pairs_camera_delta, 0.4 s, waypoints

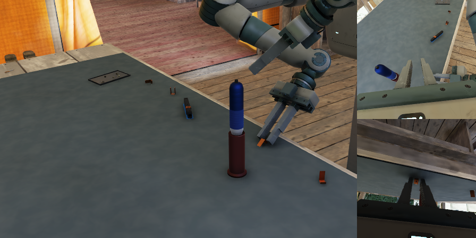R 244 50 1172, -57 81 -15, 61 30 -73, 22. L 194 -130 1036, -57 53 63, 50 -39 77, 26. Base. Camera 573, -6 -90 -42

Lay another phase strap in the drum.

R: position x=+0 y=+2 z=+1 rotation rx=+0.0 ry=+0.3 rz=+0.3 grip=-7 | L: position x=+0 y=+0 z=+0 rotation rx=-0.1 ry=+0.0 rz=-0.1 | base forward=+0 left=+0 turn_left=+0.0
